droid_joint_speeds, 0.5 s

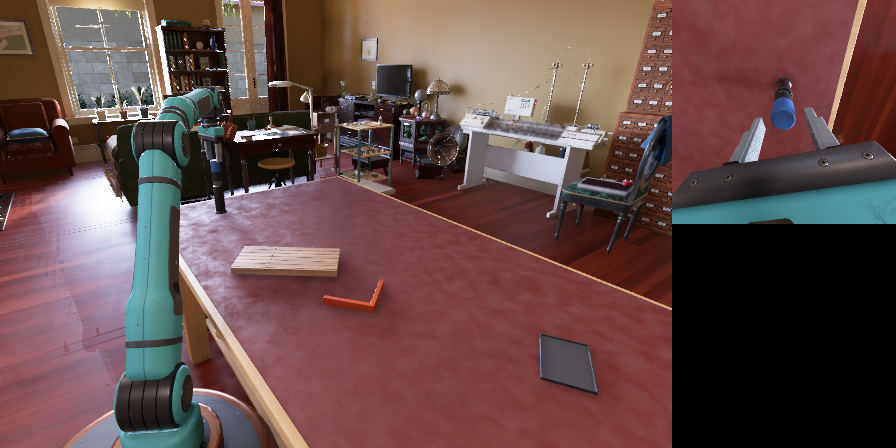R joints -28 27 60 0 92 45, 824 399 229, 0 0 -100, 30 95 0, 56. Base. Camera -397 -642 578, 85 36 -38, 39 -92 0

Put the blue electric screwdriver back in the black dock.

[0.00, 0.02, -0.15, 0.00, 0.12, 0.00, 0.49, 0.000, 0.000, 0.000]
